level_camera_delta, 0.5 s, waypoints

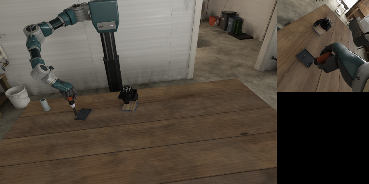R -460 587 854, 0 100 0, 100 0 9, 26, tips 15 25 125, 24 66 125, 7 66 125, -10 43 56, -22 42 51. Base. Camera 761, -3 56 83, 100 6 0

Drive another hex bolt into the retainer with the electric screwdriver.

R530503511496481524485t503531488i498484494m499486494r500499500l501499500
